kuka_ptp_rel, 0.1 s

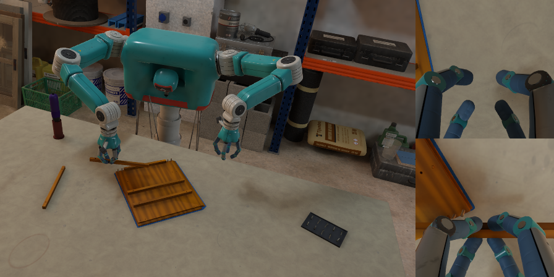R joints 88 35 -93 81 -85 70 9, 505 -118 69, -1 -1 -100, -59 -81 1, 12, tips 0 -13 122, 14 0 122, 0 13 123, -13 0 122. L joints 93 77 -98 112 -81 70 -140, 431 331 148, 0 0 -100, -99 16 0, 38, tips 0 25 123, 26 0 123, 0 -26 123, -26 0 123. Torso joints 407. Base. Camera 1563 343 915, -84 -7 -53, -15 98 12

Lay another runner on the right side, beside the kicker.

R: PTP_REL {A1 0.52, A2 -3.96, A3 0.56, A4 -3.79, A5 0.42, A6 1.01, A7 -4.07}
R: GRIP(0.0)
L: PTP_REL {A1 -0.04, A2 0.01, A3 -0.01, A4 -0.07, A5 0.02, A6 -0.03, A7 -0.09}
L: GRIP(37.7)
